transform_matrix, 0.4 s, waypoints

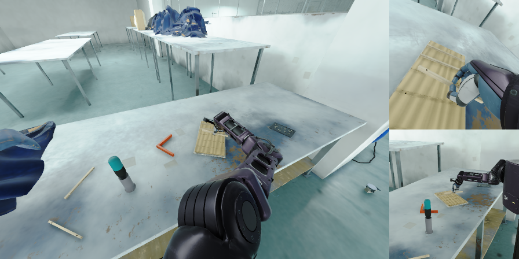R 170 -716 63, 20 3 -98, -10 -99 -5, 0, tips 15 31 90, 16 46 92, 5 37 55, -8 35 49, -18 34 44. Base. Head -70 39. Camera 77 -84 606, 26 -73 -63, -94 -33 0
matrix: 0.975 -0.098 0.200 0.170 -0.105 -0.994 0.028 -0.716 0.196 -0.048 -0.979 0.063; gripper: 0.000; thumb: 0.015 0.031 0.090; index: 0.016 0.046 0.092; middle: 0.005 0.037 0.055; ring: -0.008 0.035 0.049; little: -0.018 0.034 0.044
base: 0.000 0.000 0.000
head: -1.230 0.682

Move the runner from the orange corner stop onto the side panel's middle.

matrix: 0.982 0.018 0.188 0.193 -0.001 -0.995 0.101 -0.723 0.189 -0.100 -0.977 0.050; thumb: 0.015 0.034 0.088; index: 0.017 0.042 0.090; middle: 0.005 0.037 0.056; little: -0.018 0.034 0.045
head: -1.228 0.682
